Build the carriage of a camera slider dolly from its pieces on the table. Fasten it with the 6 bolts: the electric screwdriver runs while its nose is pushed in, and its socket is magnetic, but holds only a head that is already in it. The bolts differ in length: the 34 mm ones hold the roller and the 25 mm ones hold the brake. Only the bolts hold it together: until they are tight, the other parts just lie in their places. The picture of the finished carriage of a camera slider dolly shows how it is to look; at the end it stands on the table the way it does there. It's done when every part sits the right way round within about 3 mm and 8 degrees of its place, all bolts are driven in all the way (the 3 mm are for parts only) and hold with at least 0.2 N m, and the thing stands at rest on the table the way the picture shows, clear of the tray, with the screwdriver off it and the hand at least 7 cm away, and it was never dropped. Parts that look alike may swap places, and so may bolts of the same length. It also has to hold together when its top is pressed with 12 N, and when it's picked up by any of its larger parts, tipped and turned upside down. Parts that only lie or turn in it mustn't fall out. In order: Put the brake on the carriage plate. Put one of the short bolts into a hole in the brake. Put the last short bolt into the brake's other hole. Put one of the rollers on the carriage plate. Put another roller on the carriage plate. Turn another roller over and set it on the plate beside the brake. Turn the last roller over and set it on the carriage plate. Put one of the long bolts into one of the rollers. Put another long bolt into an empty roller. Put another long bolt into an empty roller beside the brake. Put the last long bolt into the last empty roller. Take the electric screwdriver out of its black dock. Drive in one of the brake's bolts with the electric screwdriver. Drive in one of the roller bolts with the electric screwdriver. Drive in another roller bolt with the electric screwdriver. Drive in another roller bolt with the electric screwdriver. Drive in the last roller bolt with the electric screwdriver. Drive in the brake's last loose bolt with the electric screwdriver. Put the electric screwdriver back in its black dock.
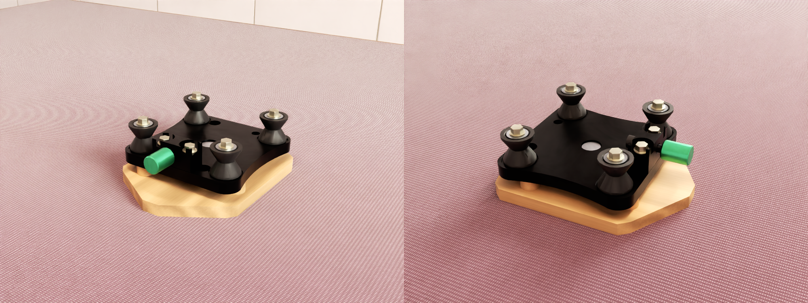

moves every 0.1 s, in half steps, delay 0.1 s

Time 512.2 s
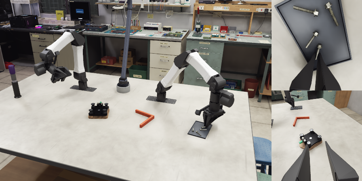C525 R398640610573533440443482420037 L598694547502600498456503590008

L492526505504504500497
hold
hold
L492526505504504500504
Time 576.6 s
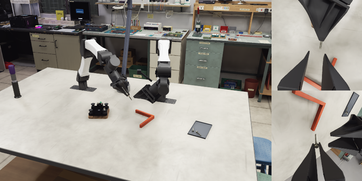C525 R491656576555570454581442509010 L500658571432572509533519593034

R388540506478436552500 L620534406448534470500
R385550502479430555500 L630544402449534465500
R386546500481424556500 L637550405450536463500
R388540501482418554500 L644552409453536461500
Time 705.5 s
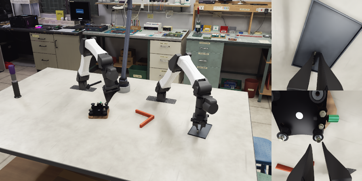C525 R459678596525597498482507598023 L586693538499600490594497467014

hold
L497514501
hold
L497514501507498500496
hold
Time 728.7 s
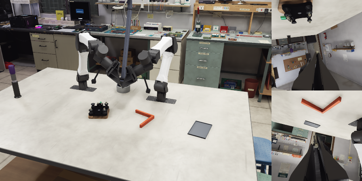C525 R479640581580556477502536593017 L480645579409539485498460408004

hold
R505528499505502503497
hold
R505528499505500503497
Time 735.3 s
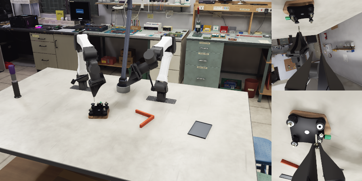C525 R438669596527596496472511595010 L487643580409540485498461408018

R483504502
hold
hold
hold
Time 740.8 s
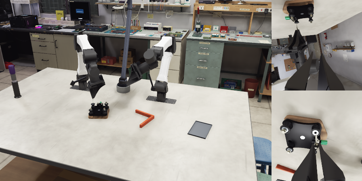C525 R436672597524597499470509595010 L487642580409540485498461408018

R494498494
hold
hold
hold
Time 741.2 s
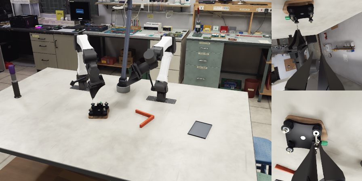C525 R436672597524597498468509594010 L487642580409540485498461408018

hold
hold
hold
hold
hold
hold
hold
hold
hold
hold
hold
hold
hold
hold
hold
hold
hold
hold
hold
hold
hold
hold
L500482504
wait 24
R497500498
R498510499502498504500
R499522502505500503500
R499526502508500502500
R497530501510500503500
R497534501
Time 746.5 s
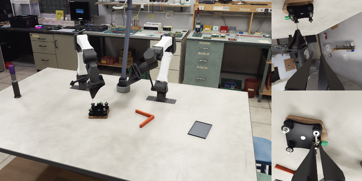C525 R436672597524597499468509594010 L487642580409540485498460408018

R499532502509500505500
R499524502507500504500
hold
R497516501
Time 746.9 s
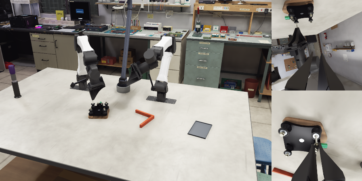C525 R436675597522597502468506594010 L487642580409540485498460408018

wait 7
R498516499503496502500
R501520498503492502500
R504524498506488501500
R505528499506486501500
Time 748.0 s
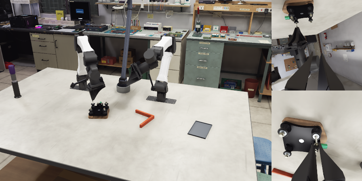C525 R436676597522597502467506594010 L487642580409540485498460408018

R505530499507486500500
R506528501507488500500
R506526501507490500500
R507528504507492500500
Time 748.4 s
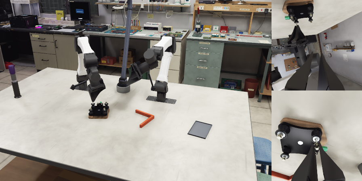C525 R436678597521598505463504593010 L487642580409540485498460408018

R506526506
R504522505507494500500
R504520505
hold
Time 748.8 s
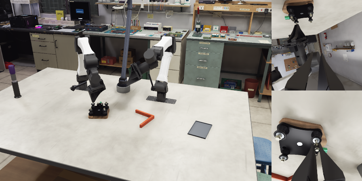C525 R436679597521598506461503592010 L487642580409540485498460408018

hold
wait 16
R505512503
R506504501502496497500
R506500501500494496500
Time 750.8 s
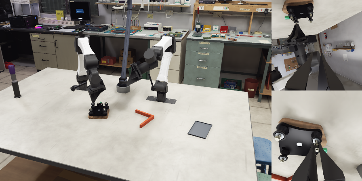C525 R436680597521598506461502592010 L487642580409539485498460408018

hold
R506500501
R506500501
hold
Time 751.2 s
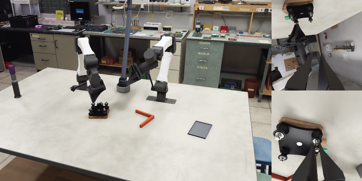C525 R436680597521598506460503592010 L487642580409539485498460408018

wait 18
R503506502501498498500
R502514504504500500500
R501522505507500504500
R500526504
R500528504510500503500
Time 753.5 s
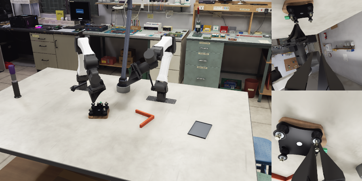C525 R437680597521598507459503591010 L487642580409539485498460408018

hold
hold
hold
hold
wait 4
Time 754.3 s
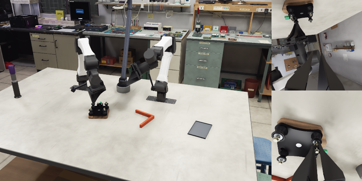C525 R436681597521598508459501591010 L487642580409539485498460408018

hold
hold
hold
hold
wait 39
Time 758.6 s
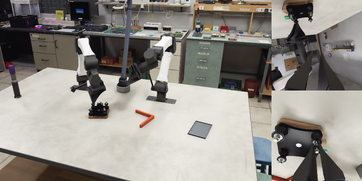C525 R436681597521598508459501591010 L487642580409539485498460408018

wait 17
R501518503505500503508
hold
hold
hold
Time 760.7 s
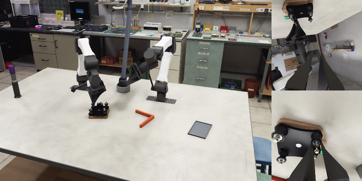C525 R436681597520598508459501591018 L487642580409539485498460408018

R499502502500500500500
R501482498495500497500
R500466496489502496500
R500456493485504494500
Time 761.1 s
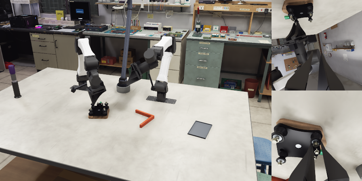C525 R436681597520598508459501591018 L487642580409539485498460408018

R493446484479510492500
R482440475475520492500
R465444465470536492540
R440456456470550492540
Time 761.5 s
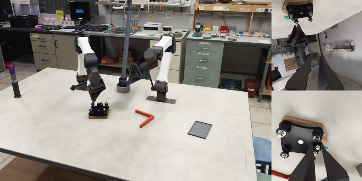C525 R436677596523597503461507592018 L487642580409539485498460408018

R414466449470564492533
R391474445469576489500
R376478443468582488500
R365480446466586487500
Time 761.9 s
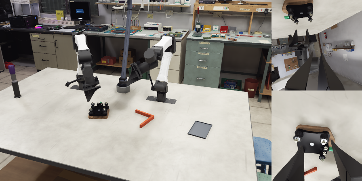C525 R427672591525596487483518597062 L487642580409539485498460408018

R360480450464586486500
R359478456464586486500
R356478464461586487500
R354476472461586487500
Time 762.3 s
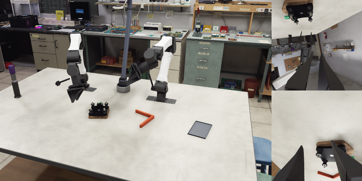C525 R407672585521592467521529593062 L487642580409539485498460408018

R351474482460586486500
R348472490459584487500
R349470500457584486500
R353470509456582488500
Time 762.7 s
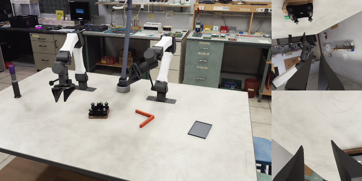C525 R386671583509586449556538573062 L487642580409539485498460408018

R361470520454582487500
R364468526453582489500
R366464535451580489500
R366460542450580491500
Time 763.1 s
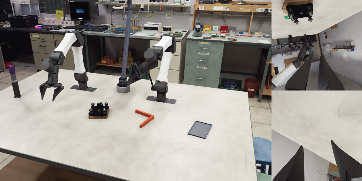C525 R368670586494578437578542546062 L487642580409539485498460408018

R366456554447580492500
R369452565446580494500
R371450573443578494500
R374450579442576496500
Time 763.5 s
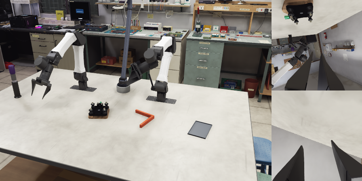C525 R347668596471565430590543502062 L487642580409539485498460408018

R379450587441576498500
R388450596440574499500
R397450604439572501500
R406446609437570505500
